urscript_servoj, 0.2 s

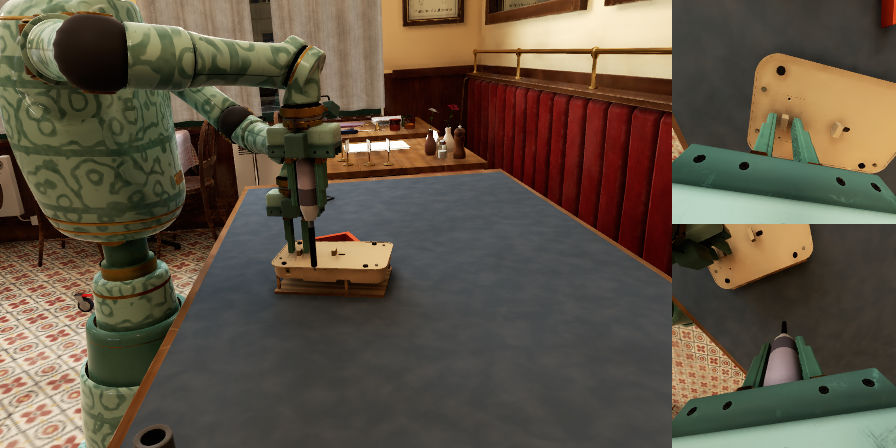R joints 91 64 -93 106 117 -99 3, 448 -330 236, 0 3 -100, 94 -34 -1, 33. L joints 54 -18 -70 55 75 -110 -4, 413 -134 79, 0 0 -100, 97 -25 0, 22. Torso joints 374. Base. Camera 474 -1170 465, 2 95 -31, 100 -4 -6
servoj([1.5828, 1.1092, -1.6266, 1.8546, 2.0447, -1.7278, 0.0570]) # right
rq_move(178) # right
servoj([0.9343, -0.3061, -1.2204, 0.9656, 1.3072, -1.9132, -0.0682]) # left
rq_move(205) # left
set_torso([0.374])
set_base([0.000, 0.000, 0.0000])

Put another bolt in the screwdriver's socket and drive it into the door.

servoj([1.5849, 1.1091, -1.6268, 1.8558, 2.0465, -1.7308, 0.0598]) # right
rq_move(201) # right
servoj([0.9426, -0.2957, -1.2078, 1.0126, 1.3405, -1.9715, -0.0227]) # left
